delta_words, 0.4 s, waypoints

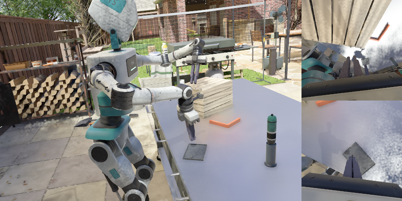R 144 551 1127, 12 97 20, 36 15 -92, 2. L 228 376 1546, -26 85 -46, 88 1 -48, 12. Base. Camera 1380, -3 29 96, 99 11 0

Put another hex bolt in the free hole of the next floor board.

R right 33 up 42 away 71 tipaway 18 ccw 13 tipright 15 close 2 L right 26 up 24 near 80 cw 1 B500500500
